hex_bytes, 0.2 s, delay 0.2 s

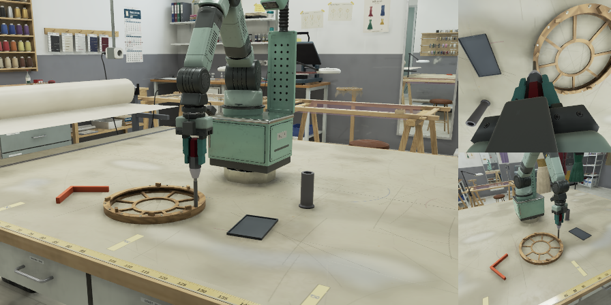R -99 300 1271, 0 100 -1, -94 0 34, 32. Camera 465, 0 22 98, 100 0 0

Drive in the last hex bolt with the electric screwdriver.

7FC7F47D8800800800FFF
